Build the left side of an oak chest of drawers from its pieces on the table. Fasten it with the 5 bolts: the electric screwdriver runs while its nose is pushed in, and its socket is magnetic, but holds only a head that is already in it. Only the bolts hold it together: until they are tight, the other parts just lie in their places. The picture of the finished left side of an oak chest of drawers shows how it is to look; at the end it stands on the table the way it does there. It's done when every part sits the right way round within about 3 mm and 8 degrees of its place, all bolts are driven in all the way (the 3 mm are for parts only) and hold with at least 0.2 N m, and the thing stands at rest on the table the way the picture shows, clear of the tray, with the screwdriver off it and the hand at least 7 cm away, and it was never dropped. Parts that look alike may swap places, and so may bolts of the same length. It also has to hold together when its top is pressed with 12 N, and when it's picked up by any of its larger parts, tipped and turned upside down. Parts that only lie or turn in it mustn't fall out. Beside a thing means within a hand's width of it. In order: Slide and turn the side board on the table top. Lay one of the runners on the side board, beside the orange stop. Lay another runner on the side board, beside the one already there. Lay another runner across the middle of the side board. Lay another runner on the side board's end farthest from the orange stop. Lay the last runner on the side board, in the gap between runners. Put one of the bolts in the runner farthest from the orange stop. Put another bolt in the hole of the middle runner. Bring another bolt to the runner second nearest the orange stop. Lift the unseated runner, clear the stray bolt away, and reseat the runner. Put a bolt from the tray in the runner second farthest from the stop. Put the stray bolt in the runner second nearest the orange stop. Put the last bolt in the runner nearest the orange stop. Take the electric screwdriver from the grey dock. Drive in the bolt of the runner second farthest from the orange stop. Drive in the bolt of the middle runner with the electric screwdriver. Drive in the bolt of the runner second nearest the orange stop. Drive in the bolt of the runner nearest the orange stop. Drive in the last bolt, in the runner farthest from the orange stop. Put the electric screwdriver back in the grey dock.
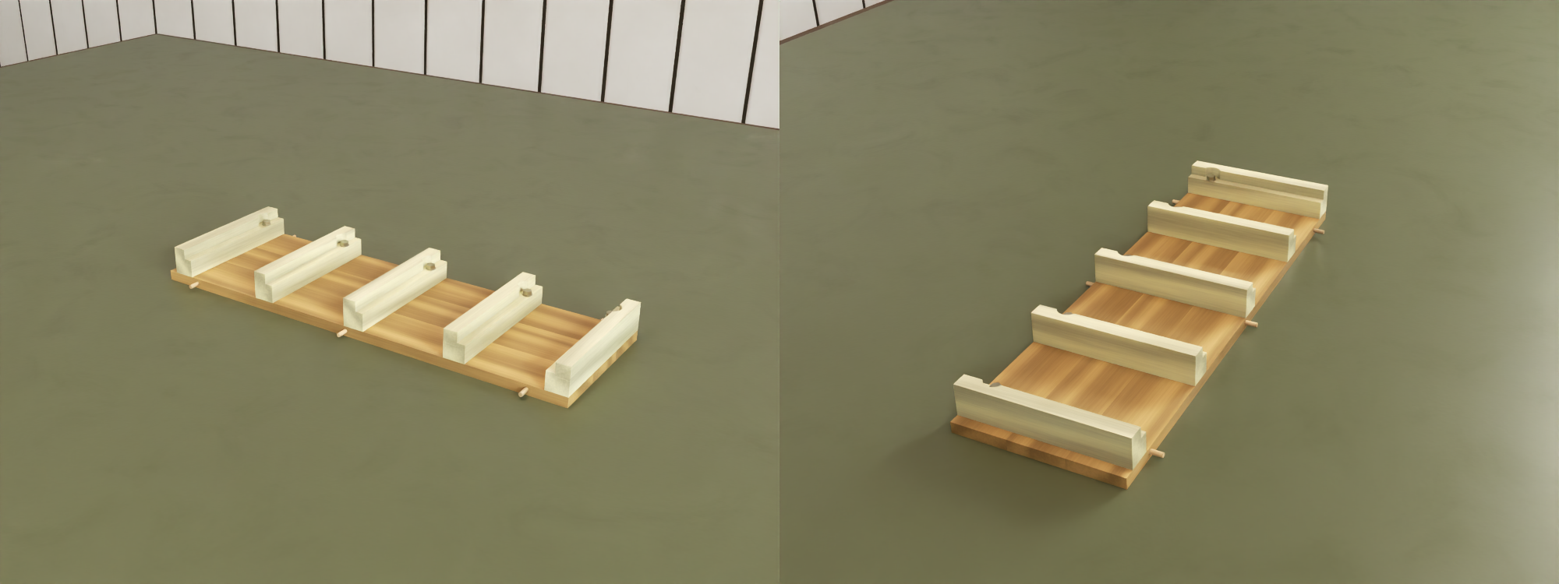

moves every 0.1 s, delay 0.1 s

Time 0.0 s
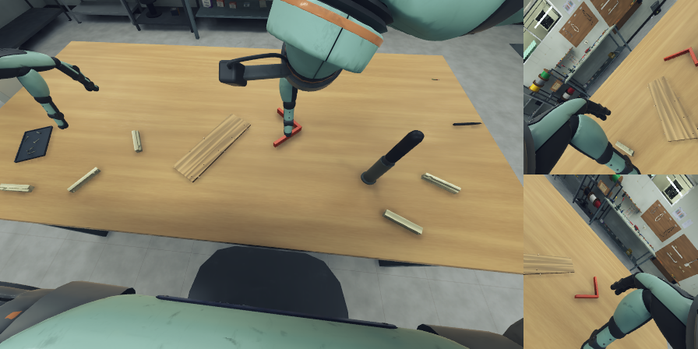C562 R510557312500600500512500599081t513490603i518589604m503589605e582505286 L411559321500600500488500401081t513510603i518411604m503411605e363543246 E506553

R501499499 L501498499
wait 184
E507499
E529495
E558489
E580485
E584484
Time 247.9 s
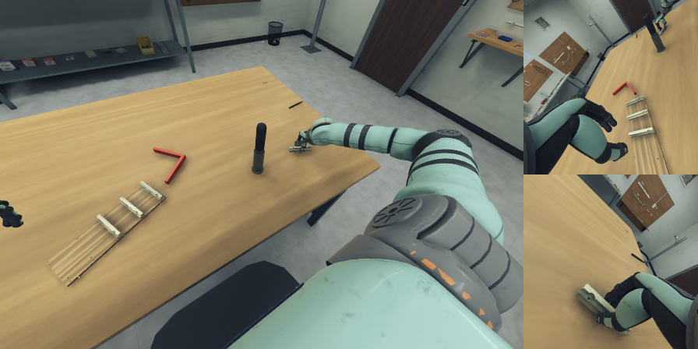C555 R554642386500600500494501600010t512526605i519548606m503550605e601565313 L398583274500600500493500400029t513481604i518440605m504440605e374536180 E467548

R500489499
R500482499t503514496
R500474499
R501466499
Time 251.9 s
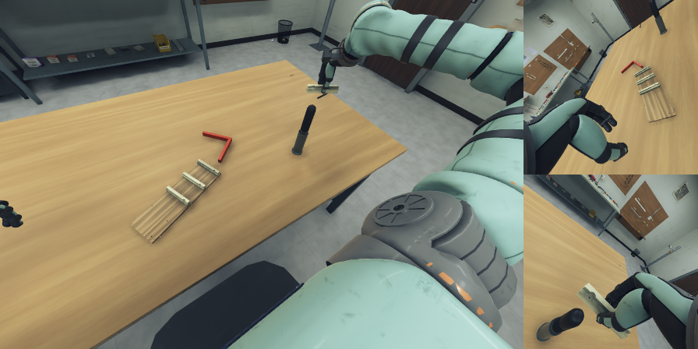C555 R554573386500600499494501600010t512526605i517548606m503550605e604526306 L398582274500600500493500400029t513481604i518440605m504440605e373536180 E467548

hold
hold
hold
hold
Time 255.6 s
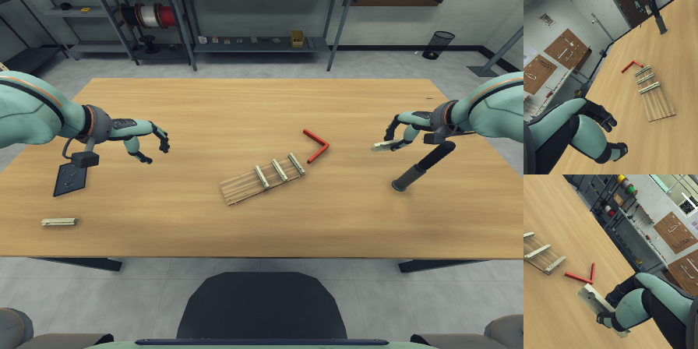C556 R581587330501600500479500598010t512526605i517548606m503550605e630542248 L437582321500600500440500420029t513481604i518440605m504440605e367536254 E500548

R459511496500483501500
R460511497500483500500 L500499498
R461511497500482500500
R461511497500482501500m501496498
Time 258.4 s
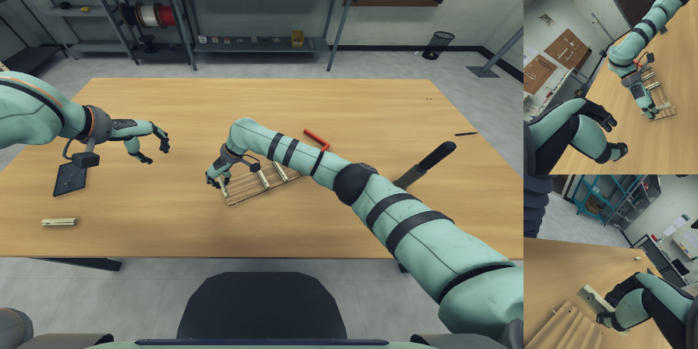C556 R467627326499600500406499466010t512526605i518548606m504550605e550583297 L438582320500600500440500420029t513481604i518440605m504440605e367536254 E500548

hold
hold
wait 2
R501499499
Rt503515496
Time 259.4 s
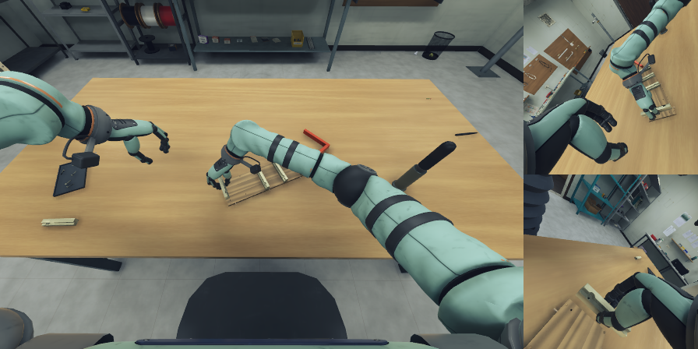C556 R467628326499600500406499466010t513527605i518548606m504550605e550583296 L437582320500600500440500420029t513481604i518440605m504440605e367536254 E500548

R501498499
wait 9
Rt502515495
hold
hold
hold
hold
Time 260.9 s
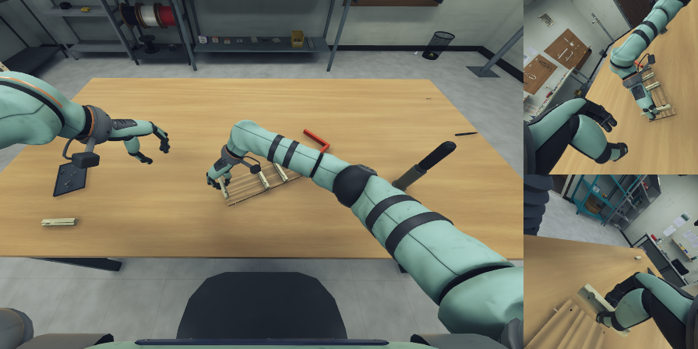C556 R467628326499600500406499466010t513527605i518548606m504550605e550583296 L437582320500600500440500420029t513481604i518440605m504440605e367536254 E500548

hold
hold
hold
hold
Rm500497499
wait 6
R501499499
R501501499
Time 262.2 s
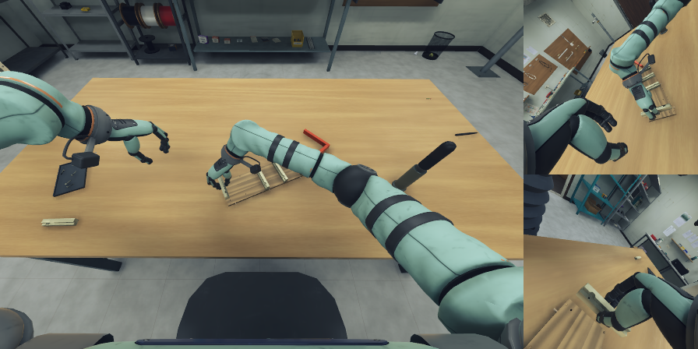C556 R467628326499600500406499466010t513527605i518549606m504550605e550583296 L437582320500600500440500420029t513481604i518440605m504440605e367536254 E500548

R500506499
R500510499
R501513499500501499500
R502514499
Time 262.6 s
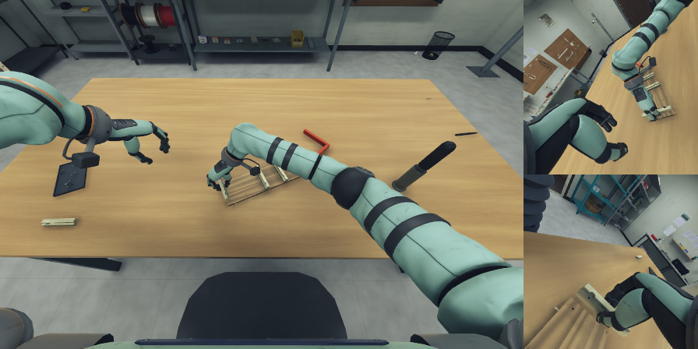C556 R467631326499600500406499466010t513527605i518549606m504550605e549585296 L437582320500600500440500420029t513481604i518440605m504440605e367536254 E500548

R502513499501501500500
R501510499
R501506500
R501503500
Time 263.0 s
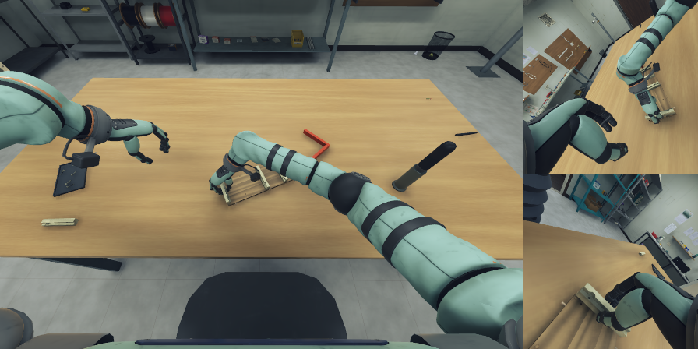C556 R467637326500600501406500467010t513527605i518549606m504550605e548587294 L437582320500600500440500420029t513481604i518440605m504440605e367536254 E500548

hold
hold
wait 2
Rm500496498
hold
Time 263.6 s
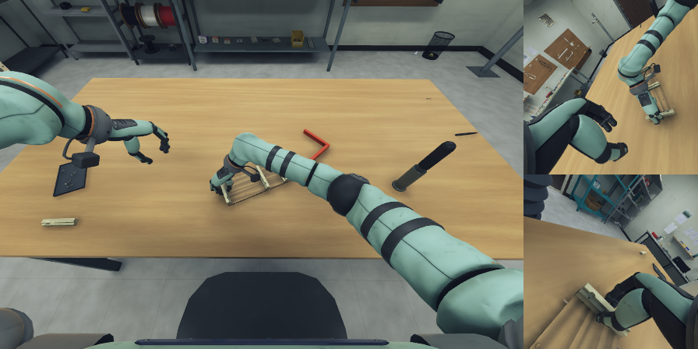C556 R467639326500600501406500467010t513527605i518549606m504550605e547588294 L437582320500600500440500420029t513481604i518440605m504440605e367536254 E500548

hold
hold
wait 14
R502499499500499501500
R502500499499498501500
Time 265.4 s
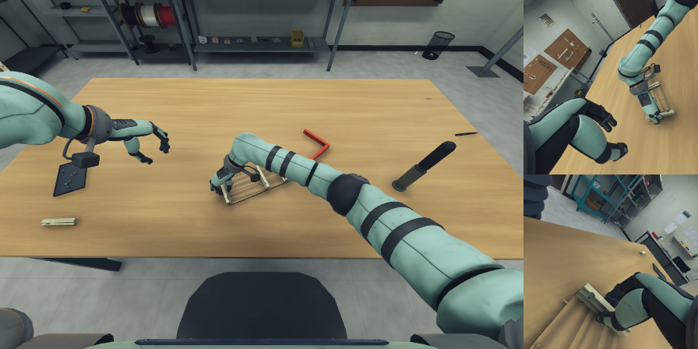C556 R467639326500600501406500467010t513527605i518549606m504550605e547588294 L437582320500600500440500420029t513481604i518440605m504440605e367536254 E500548

R501501499499498501500
hold
R501500498i499490497
hold
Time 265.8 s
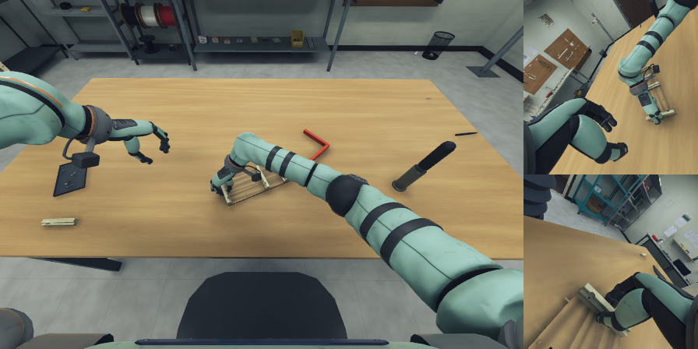C556 R468639326498600500406498465010t513527605i518548606m504550605e547588293 L437582320500600500440500420029t513481604i518440605m504440605e367536254 E500548

R501500499m500497499
hold
Rt500511496i499491496m500497499
Rt500510497
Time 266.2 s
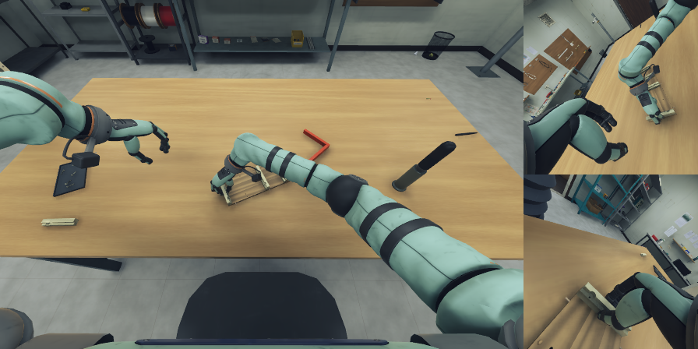C556 R468640326498600500406498465004t513530604i518546606m504549605e547588293 L437582320500600500440500420029t513481604i518440605m504440605e367536254 E500548

hold
Rt501510497i499492497
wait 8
Rt501511496
hold
hold
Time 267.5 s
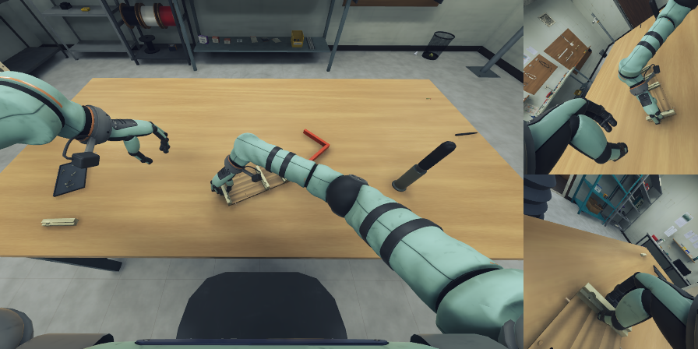C556 R468640326498600500406498465004t513530604i518546605m504548605e547588293 L437582320500600500440500420029t513481604i518440605m504440605e367536254 E500548

hold
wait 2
Rt501506498i500495498m500499499
Rt500501500i500499500m500499500
Rt500499500i500501500m500501500
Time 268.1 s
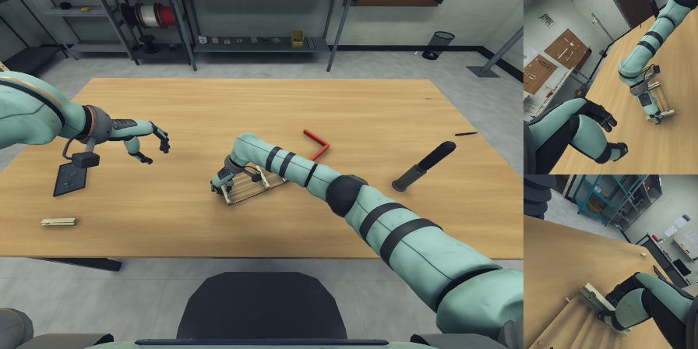C556 R468640326498600500406498465005t513530604i518546605m504548604e547588293 L437582320500600500440500420029t513481604i518440605m504440605e367536254 E500548

Rt500499500i500502500m500502500
Rt500498500i500502500m500503500
Rt500498500i500503500m500503500
Rt500493500i500510500m500508501
Rt500491500i500512500m500509501
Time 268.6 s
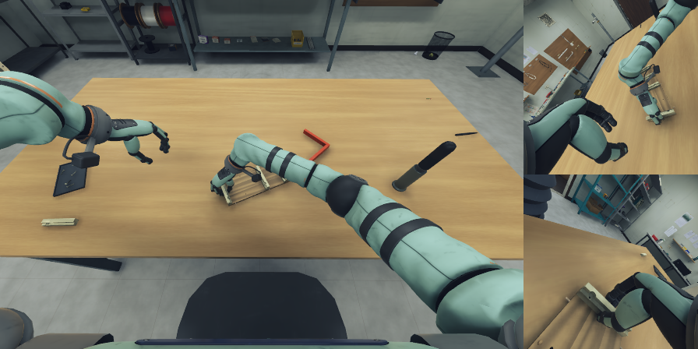C556 R468640326498600500406498465011t513527604i518549606m504552605e547588293 L437582320500600500440500420029t513481604i518440605m504440605e367536254 E500548

hold
hold
hold
hold
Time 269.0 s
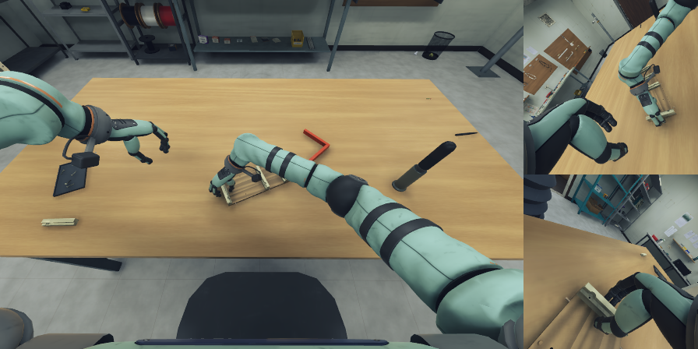C556 R468640326498600500406498465029t513518604i518561606m504560606e547588293 L437582320500600500440500420029t513481604i518440605m504440605e367536254 E500548

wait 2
R501497499
R500494499
R500489499
R501481498
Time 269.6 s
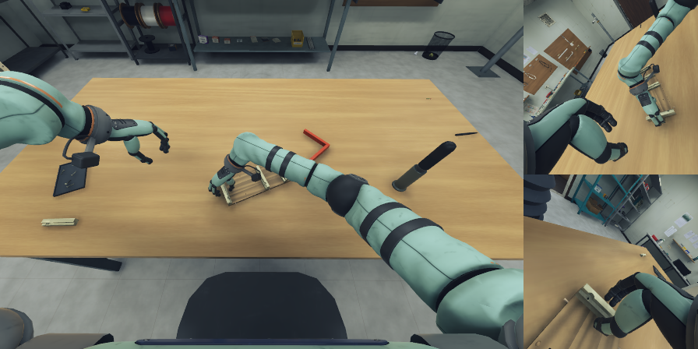C556 R467638326498600500406498465029t513518604i518561606m504560606e547588293 L437582320500600500440500420029t513481604i518440605m504440605e367536254 E500548

R501475498
R500473499
R500475499
R500481499
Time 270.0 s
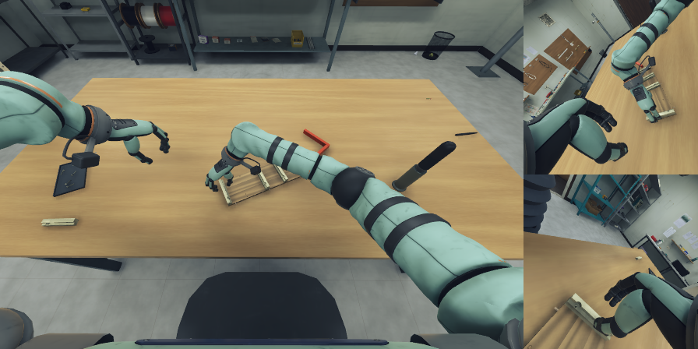C556 R467628326498600500406498465029t513518604i518561606m504560606e549584296 L437582320500600500440500420029t513481604i518440605m504440605e367536254 E500548

R501489499
hold
hold
hold
hold
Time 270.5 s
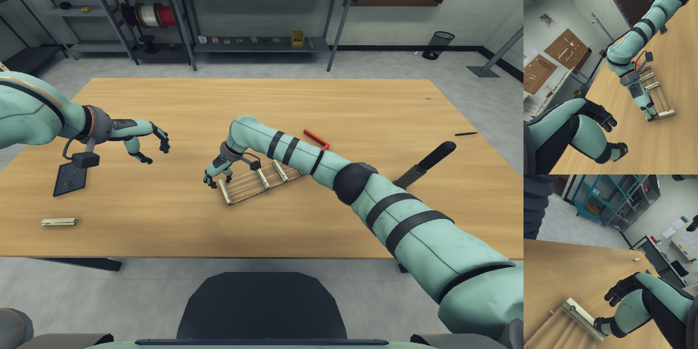C556 R467625326498600500406498465029t513518604i518561606m504560606e550582297 L437582320500600500440500420029t513481604i518440605m504440605e367536254 E500548

hold
R501498499
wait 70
B501503506
B502510518
B503519533
B504526547
